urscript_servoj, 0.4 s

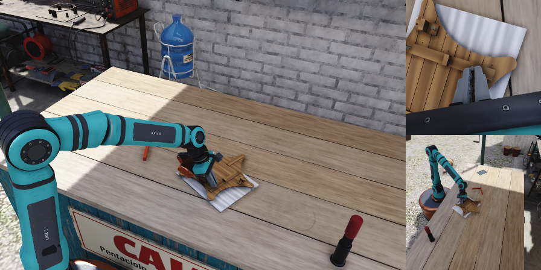R joints 26 3 117 -29 50 -105, 591 -348 797, 4 -43 -90, -100 -10 0, 6. Base. Camera -267 -667 1732, 73 32 -61, 41 -91 2
servoj([0.4510, 0.0508, 2.0338, -0.5016, 0.8703, -1.8309])
rq_move(241)
set_base([0.000, 0.000, 0.0000])

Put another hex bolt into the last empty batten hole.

servoj([0.4485, 0.0501, 2.0371, -0.5129, 0.8680, -1.8207])
rq_move(206)
set_base([0.000, 0.000, -0.0001])
